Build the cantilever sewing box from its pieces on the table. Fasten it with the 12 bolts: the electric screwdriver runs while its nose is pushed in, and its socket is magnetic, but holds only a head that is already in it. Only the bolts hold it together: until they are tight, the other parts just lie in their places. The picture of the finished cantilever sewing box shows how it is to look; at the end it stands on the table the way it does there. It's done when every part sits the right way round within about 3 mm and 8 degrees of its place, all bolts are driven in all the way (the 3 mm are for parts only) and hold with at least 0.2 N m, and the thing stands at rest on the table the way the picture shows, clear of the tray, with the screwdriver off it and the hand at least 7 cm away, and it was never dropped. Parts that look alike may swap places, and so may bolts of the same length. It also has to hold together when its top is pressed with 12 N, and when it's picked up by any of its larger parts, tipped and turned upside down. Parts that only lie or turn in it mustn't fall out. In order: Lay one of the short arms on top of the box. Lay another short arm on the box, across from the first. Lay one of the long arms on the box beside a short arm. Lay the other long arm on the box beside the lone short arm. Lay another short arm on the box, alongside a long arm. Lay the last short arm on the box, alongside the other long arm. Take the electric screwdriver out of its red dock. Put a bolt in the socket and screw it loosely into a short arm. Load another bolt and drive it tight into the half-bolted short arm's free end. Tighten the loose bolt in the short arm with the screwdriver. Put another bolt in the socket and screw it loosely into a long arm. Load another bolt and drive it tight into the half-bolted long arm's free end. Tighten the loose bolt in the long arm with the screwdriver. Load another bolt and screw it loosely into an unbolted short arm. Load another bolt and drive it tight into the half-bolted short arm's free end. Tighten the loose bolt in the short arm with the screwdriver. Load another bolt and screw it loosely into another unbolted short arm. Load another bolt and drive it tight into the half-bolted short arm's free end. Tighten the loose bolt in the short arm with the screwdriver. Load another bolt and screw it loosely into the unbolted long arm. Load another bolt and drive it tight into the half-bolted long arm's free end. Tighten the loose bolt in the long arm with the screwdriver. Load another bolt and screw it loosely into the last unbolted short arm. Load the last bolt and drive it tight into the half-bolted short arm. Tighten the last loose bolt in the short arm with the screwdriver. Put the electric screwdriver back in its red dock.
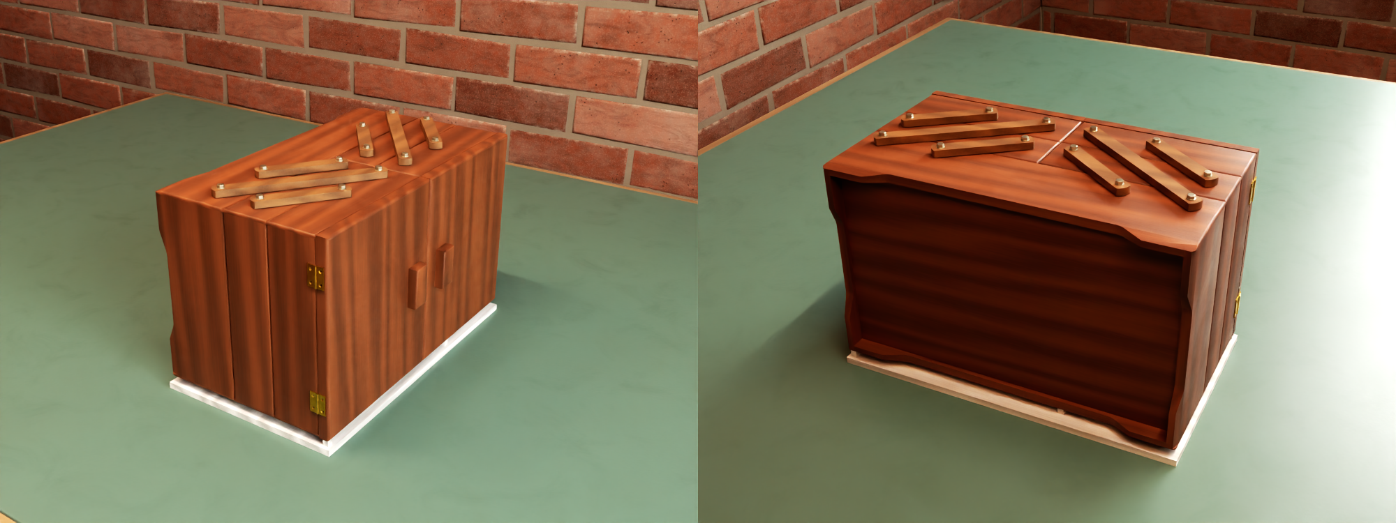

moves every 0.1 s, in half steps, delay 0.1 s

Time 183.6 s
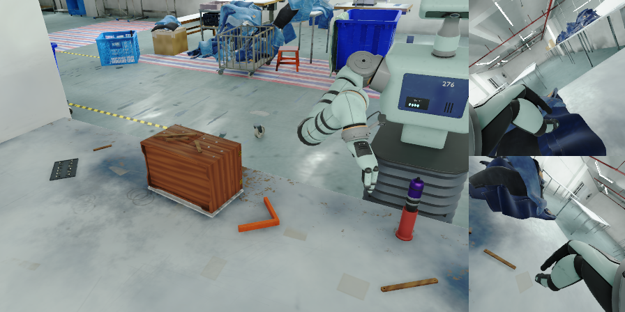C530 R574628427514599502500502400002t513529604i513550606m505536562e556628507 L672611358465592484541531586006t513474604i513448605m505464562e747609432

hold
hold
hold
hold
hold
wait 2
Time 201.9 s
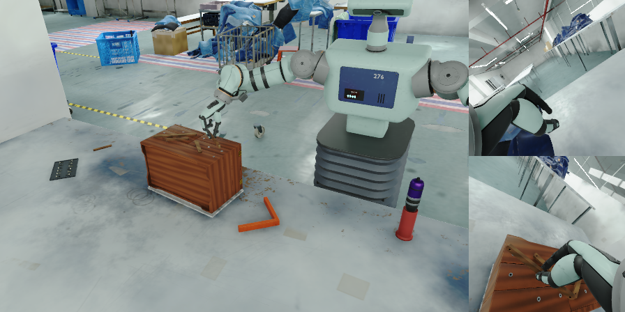C530 R475633512506599487404502472000t513532604i514546605m506538553e490618593 L627611382464592484542531585006t513474604i513448605m505464562e702609456

R498512505
R501504502501502502500
Rt501511496
hold
hold
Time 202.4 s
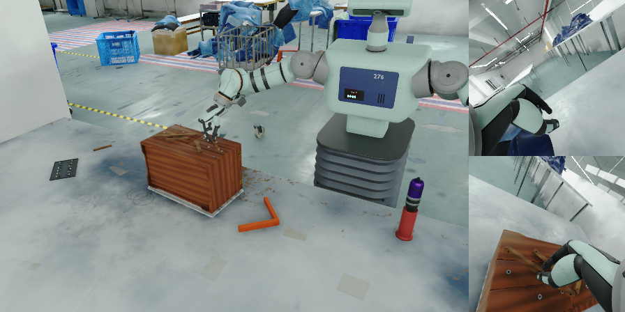C530 R474635512505599487404502474000t512533604i514546605m506538553e491620593 L627611382465592484542531585006t513474604i513448605m505464562e702609456

hold
hold
hold
hold
hold
hold
Rt502511496
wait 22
Rt502510497
R501500502t501509497i501491497
R501502502499502498500t501508497i501492497
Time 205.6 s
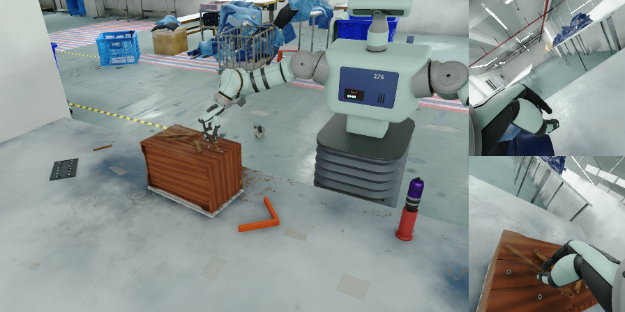C530 R474635512505599487404502474000t513532604i514546605m506538553e491620593 L627611382465592484542531585006t513474604i513448605m505464562e702609456

R501504502t501508498i501493498
R500506500497502499500t501507498m500500501
R501508502i501493498
R501508502t501506498i501493498
R501506502m500500501
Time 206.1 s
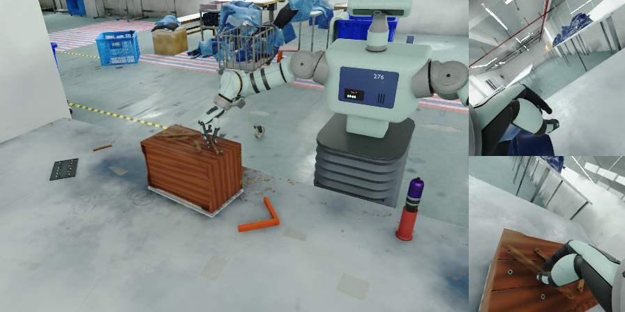C530 R474637512506599486403502475000t513532604i513546606m506538553e491622594 L627611382465592484542531585006t513474604i513448605m505464562e702609456

R501506502m500500501
Ri501494498
Rm500500501
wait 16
Rt501506498
hold
hold
hold
hold
hold
hold
hold
hold
hold
R502494504500504500500
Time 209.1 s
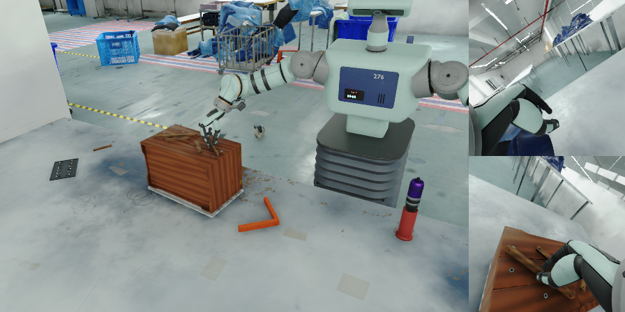C530 R474639512506599486403503475000t513532604i514546606m506538555e492622594 L627611382465592484542531585006t513474604i513448605m505464562e702609456

R502494504500506500500
R504496503500506500500
R504498503500506500500t501503499i501497499
Rt500501500i500499500
R501498502t500499500i500501500
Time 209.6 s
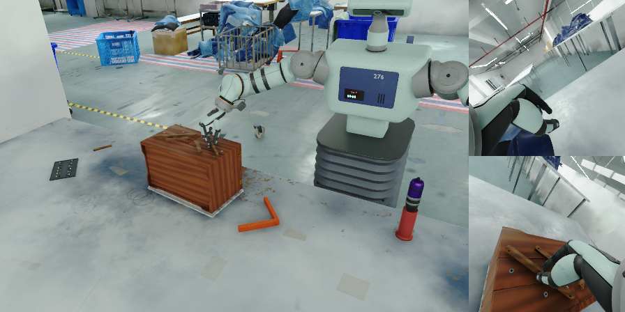C530 R475638512505599486402502480000t513532604i514546606m506538555e491621593 L627611382465592484542531585006t513474604i513448605m505464562e702609456

Rt500498500i500501500
Rt500498500i500502500
Rt500497500i499503500
Rt500495500i499506500m500500502
Rt500497500i499505499
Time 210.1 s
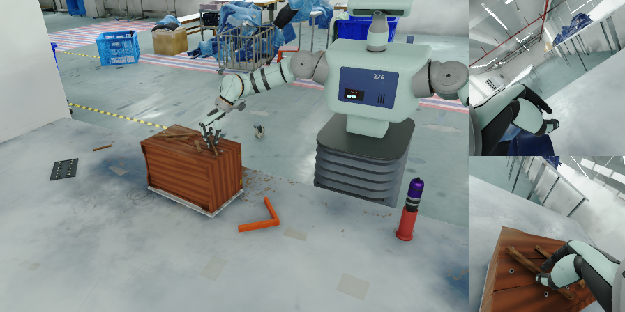C530 R475638512505599486402503480002t513529605i513549606m506538555e491621593 L627611382465592484542531585006t513474604i513448605m505464562e702609456

Ri500503499m500498504
Rm500499504
Rm500500503
Rm500501503
Rm500500502
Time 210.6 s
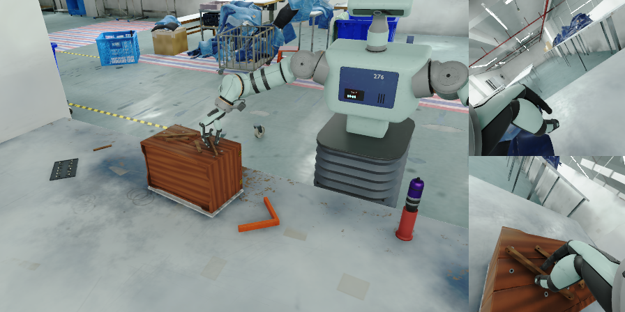C530 R475638512506599486402503480006t513526605i513553605m506537561e491621593 L627611382465592484542531585006t513474604i513448605m505464562e702609456

hold
Rm500500501
R498498501
R494496501
R491494500
R488492499
R490490498
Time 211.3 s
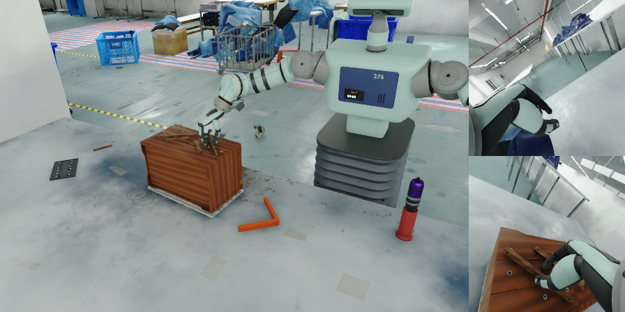C530 R473638512506599486402503480006t513526605i513553605m506537562e491621593 L627611382465592484542531585006t513474604i513448605m505464562e702609456

R489490496
R493490499
R499486503
R504486503
R504492503
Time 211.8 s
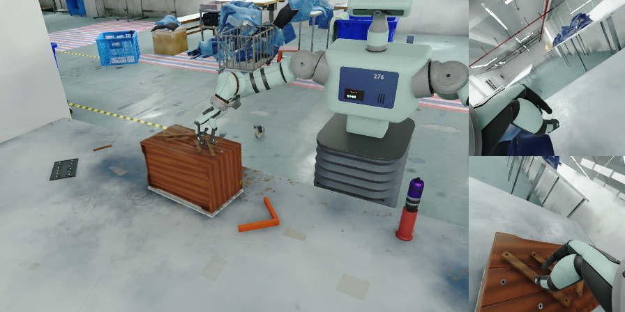C530 R471636511506599486402503480006t513526605i513553605m506537562e490619592 L627611382465592484542531585006t513474604i513448605m505464562e702609456

hold
R501496502
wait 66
R500496500 L502498504t500498500i500501500
R495492494497496499500e502512486 L504504507499506498500
R488486481497490499500 L505512511499512498500t501495499i501504499m500500498
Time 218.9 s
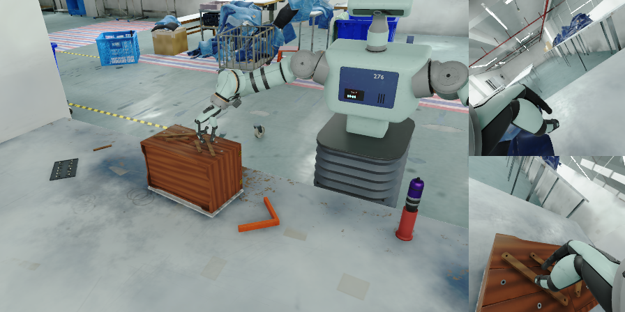C530 R471635511506599485402503480006t513526605i513553605m506537562e490620591 L627611383465592485543531585005t513473604i513448605m505464562e702609456

R479478463497480499500 L510524515500520496500t501495499m500500497
R470470450495474498500 L514534520499528494500i500504499
R465464444492470497500 L516542523499532494500i500502500m500500497
R464462438492468497500 L520546526499534494500t500498499m500500497
R464464438493468499500 L518546527501536493500i500501500
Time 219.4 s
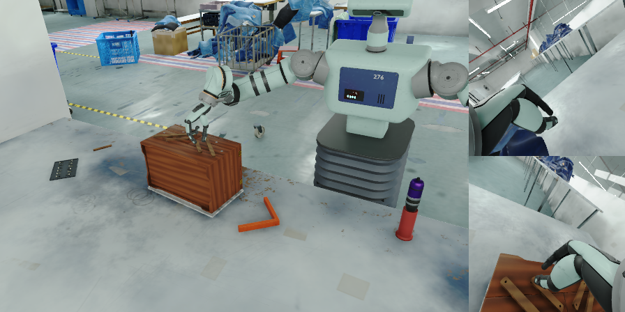C530 R464628498512598483409504458006t513526605i513553605m506537562e490620578 L630621388466594492563529572000t513468603i514452604m506464559e706614460

R468468442491470500500 L517546525500536491500t499504501i499497501m500500504
R477476458494478501500 L517544525498534492500
R485484474496486500500 L517542525499534494500
R494490488 L518542527500536491500
R499494498498498501500 L518542527500536491500
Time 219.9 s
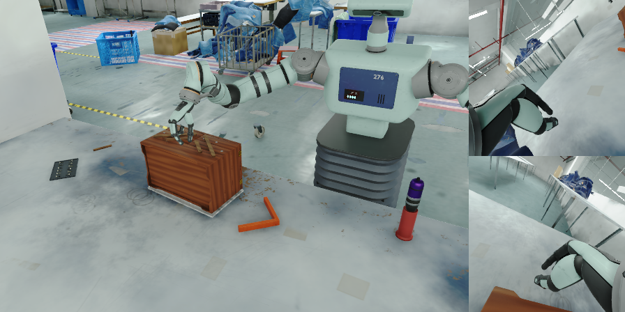C530 R457622486517597482420503440006t513526605i513553605m506537562e490617567 L635634395472596501585525546002t513471604i513450605m506464562e706620462

L517544525500534491500
L517544525501534493500
L515546526500534491500
L515546526498534492500
L516546528498534492500
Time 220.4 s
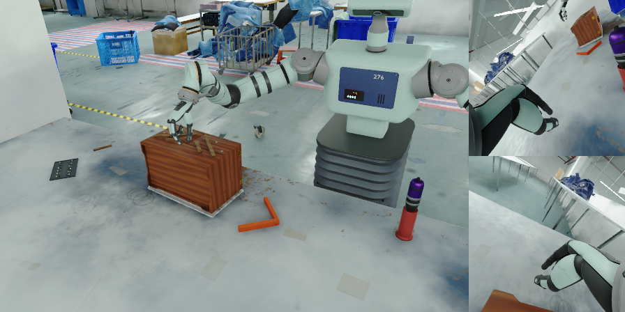C530 R457622485517597482420503440006t513526605i513553605m506537562e490617567 L640648402481598508597518515002t513472604i513450605m506464562e704623462

L516546528500536491500
L514546524500536491500
L512546523500534491500
L514546522498534492500
L514546522498534492500
